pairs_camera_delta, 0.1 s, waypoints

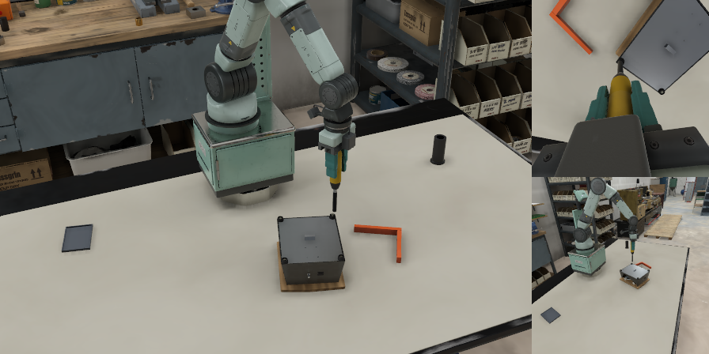R 182 -20 1778, 3 84 54, -64 43 -63, 30. Camera 1198, -3 -84 -54

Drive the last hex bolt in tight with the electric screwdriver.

position x=-2 y=+1 z=+3 rotation rx=-0.1 ry=+0.1 rz=+0.1 grip=-30
